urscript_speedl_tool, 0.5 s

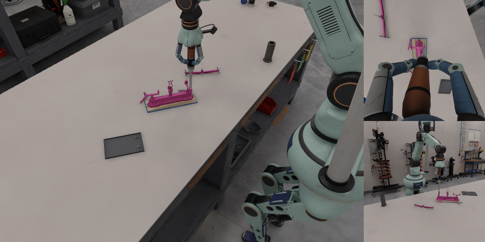R 31 610 899, 3 100 4, -24 5 -97, 22, tips 0 -25 144, 14 7 142, -14 7 142. Base. Camera 836, 0 73 69, 100 1 0

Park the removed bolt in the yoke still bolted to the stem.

speedl(in_tool([-0.001, 0.000, -0.014, 0.00, 0.00, 0.00]), a=5)
rq_move(242)
set_thumb([0.000, 0.000, -0.002])
set_index([0.000, 0.000, 0.000])
set_middle([0.000, 0.000, 0.000])
set_base([0.000, 0.000, 0.000])
